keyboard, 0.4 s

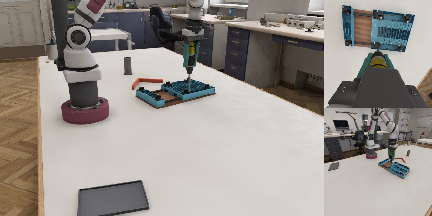R 112 268 1128, -6 99 9, 82 -1 57, 33. Camera 1186, 0 38 93, 100 0 0

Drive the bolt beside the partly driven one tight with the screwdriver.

> a6 f3 s3 i2 l2 x33
